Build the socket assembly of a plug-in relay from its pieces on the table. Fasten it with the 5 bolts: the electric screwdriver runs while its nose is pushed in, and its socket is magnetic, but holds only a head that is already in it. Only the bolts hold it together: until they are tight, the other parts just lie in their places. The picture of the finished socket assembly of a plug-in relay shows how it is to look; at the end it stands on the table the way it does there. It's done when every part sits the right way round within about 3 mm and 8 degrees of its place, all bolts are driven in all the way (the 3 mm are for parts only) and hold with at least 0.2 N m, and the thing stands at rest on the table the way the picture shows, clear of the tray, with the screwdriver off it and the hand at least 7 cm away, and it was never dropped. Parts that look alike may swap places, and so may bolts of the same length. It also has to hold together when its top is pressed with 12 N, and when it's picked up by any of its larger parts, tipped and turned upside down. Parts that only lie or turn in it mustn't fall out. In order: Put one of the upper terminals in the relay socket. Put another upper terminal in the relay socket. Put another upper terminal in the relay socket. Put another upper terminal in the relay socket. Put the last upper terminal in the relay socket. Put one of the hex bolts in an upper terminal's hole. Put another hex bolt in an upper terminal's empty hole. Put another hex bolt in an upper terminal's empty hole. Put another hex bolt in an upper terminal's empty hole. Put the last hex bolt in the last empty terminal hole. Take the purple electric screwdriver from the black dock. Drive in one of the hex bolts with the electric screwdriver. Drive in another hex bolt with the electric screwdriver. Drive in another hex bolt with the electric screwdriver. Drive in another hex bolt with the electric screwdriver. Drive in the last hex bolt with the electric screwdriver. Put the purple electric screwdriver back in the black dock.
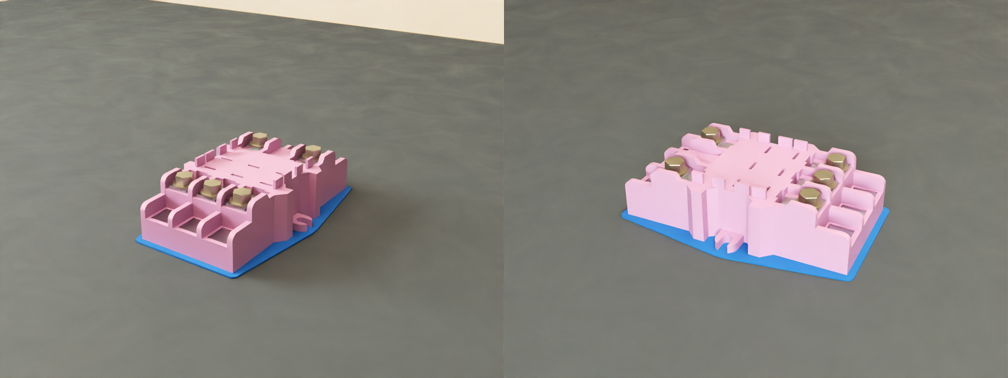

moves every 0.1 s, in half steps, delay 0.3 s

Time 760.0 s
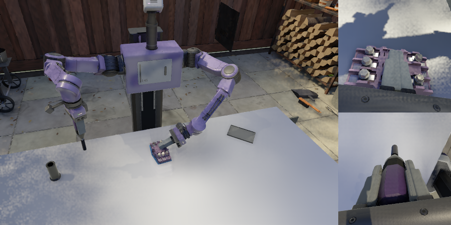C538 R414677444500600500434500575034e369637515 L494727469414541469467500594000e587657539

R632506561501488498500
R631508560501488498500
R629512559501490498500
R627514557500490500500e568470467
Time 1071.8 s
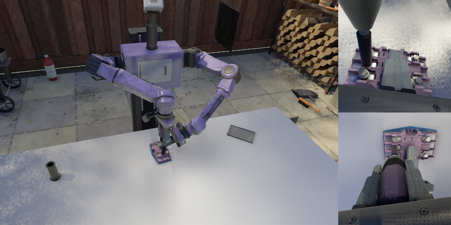C538 R500701460500600500447500585034e425628494 L494727470414541469467500594000e587657539

R505462504500488500500
R510474507500478500500
R512486507500470500500
R517494508500462500500
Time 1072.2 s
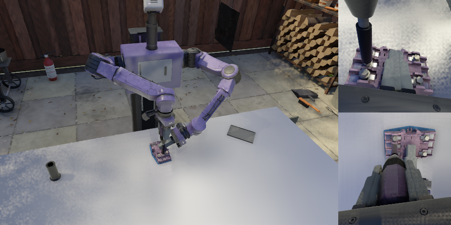C538 R500698460500600500447500585034e425626495 L495727469414541469467500594000e587657539

R517498508500460500500e509518492
R517500508500462500500
R516504505500468500500
R510506503500476500500
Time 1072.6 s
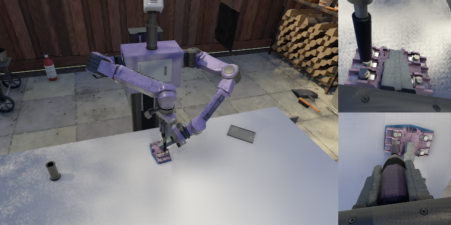C538 R502695461500600500435500576034e426626495 L495727469414541469466500594000e587657539

R506506502
R503504502
hold
hold
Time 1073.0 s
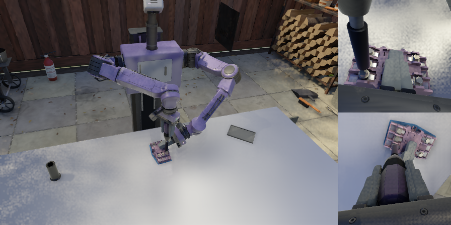C538 R505695462499600500422499562034e427629494 L494727470414541469466500594000e587657539

R500498500
hold
hold
hold
hold
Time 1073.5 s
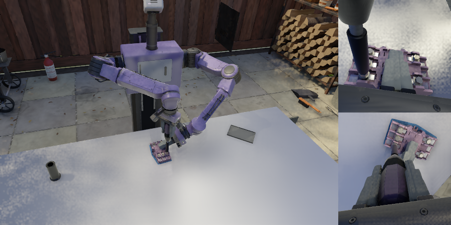C538 R505696462500600500420499560034e427629493 L495727469414541469466500594000e587657539

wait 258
R500502500
R500508500
hold
R500504503
hold
hold
